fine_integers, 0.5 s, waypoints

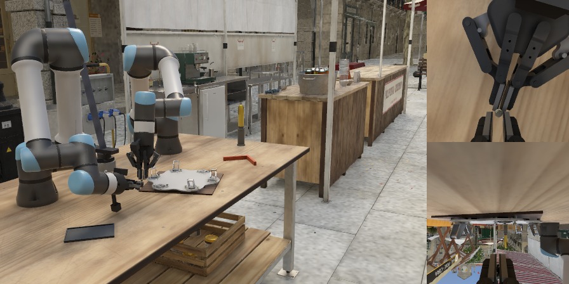R 428 -270 79, 0 95 -30, -100 0 0, 3. L 425 -234 112, 6 -21 -98, -96 -29 0, 11. Camera 1423 -1412 576, -49 84 -23, 86 50 -2
42769,-27048,7858,-14339,14275,10523,266,42495,-23420,11227,24109,-17820,2659,1115

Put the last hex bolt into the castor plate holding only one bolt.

42768,-27045,7864,-14332,14274,10532,1,42474,-23418,11013,24106,-17820,2674,1115
